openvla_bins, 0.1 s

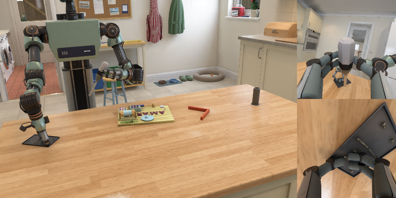R -494 212 1274, 12 87 48, -54 -35 77, 6, tips 0 -12 130, 12 11 130, -12 11 130. L -239 -143 1370, -75 -4 -67, -60 -41 69, 27, tips 0 21 144, 12 -23 146, -12 -23 146. Base. Camera 617, -4 -94 -34

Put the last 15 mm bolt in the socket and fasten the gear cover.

128 128 128 128 128 128 12 128 128 128 128 128 128 128 128 128 128 128 128 128 128 128 25 128 128 128 128 128 128 128 128 128 128 128 128
